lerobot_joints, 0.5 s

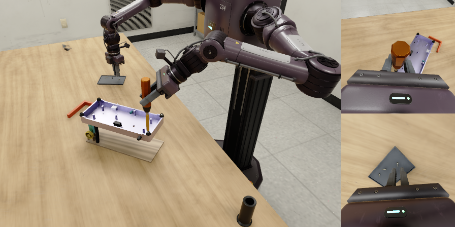R joints 73 64 -92 77 -72 -4 81, 483 -432 48, 0 0 -100, -38 92 0, 10. L joints 55 77 -50 128 -52 -23 108, 538 225 295, 73 -25 -64, -33 -94 0, 29. Torso joints 729. Base. Camera 757 924 782, -33 -73 -60, -91 41 0
{"right_j1.pos": 72.8, "right_j2.pos": 63.5, "right_j3.pos": -91.7, "right_j4.pos": 77.5, "right_j5.pos": -71.5, "right_j6.pos": -3.9, "right_j7.pos": 80.8, "right_grip.pos": 9, "left_j1.pos": 55.5, "left_j2.pos": 77.5, "left_j3.pos": -49.7, "left_j4.pos": 127.7, "left_j5.pos": -52.1, "left_j6.pos": -22.7, "left_j7.pos": 107.5, "left_grip.pos": 26, "t1.pos": 729.4, "forward.pos": 0.0, "left.pos": 0.0, "turn_left.pos": 0.0}

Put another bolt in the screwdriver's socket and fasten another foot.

{"right_j1.pos": 72.8, "right_j2.pos": 63.4, "right_j3.pos": -91.7, "right_j4.pos": 77.4, "right_j5.pos": -71.6, "right_j6.pos": -3.9, "right_j7.pos": 80.8, "right_grip.pos": 9, "left_j1.pos": 55.6, "left_j2.pos": 77.1, "left_j3.pos": -49.8, "left_j4.pos": 127.4, "left_j5.pos": -52.6, "left_j6.pos": -22.8, "left_j7.pos": 107.5, "left_grip.pos": 18, "t1.pos": 729.2, "forward.pos": 0.0, "left.pos": 0.0, "turn_left.pos": 0.0}
